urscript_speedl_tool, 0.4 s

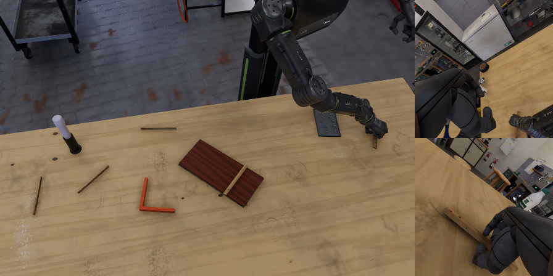R 732 1199 810, 17 98 -5, 94 -18 -28, 7, tips 14 26 90, 14 54 92, 5 36 62, -8 34 55, -18 33 50. L 597 691 828, 0 100 0, -52 0 86, 11, tips 14 -23 90, 14 -56 92, 5 -36 62, -9 -34 55, -18 -33 50. Base. Camera 1200, 1 84 55, 100 -1 0

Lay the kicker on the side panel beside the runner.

speedl(in_tool([0.000, 0.006, 0.002, 0.00, 0.00, 0.00]), a=5) # right
rq_move(233) # right
set_thumb([0.000, 0.000, 0.000]) # right
set_index([0.000, -0.006, -0.003]) # right
set_middle([0.000, 0.000, 0.000]) # right
set_ring([0.000, 0.000, 0.000]) # right
set_little([0.000, 0.000, 0.000]) # right
speedl(in_tool([0.000, 0.000, 0.000, 0.00, 0.00, 0.00]), a=5) # left
rq_move(220) # left
set_thumb([0.000, 0.000, 0.000]) # left
set_index([0.000, 0.000, 0.000]) # left
set_middle([0.000, 0.000, 0.000]) # left
set_ring([0.000, 0.000, 0.000]) # left
set_little([0.000, 0.000, 0.000]) # left
set_base([0.000, 0.000, 0.000])
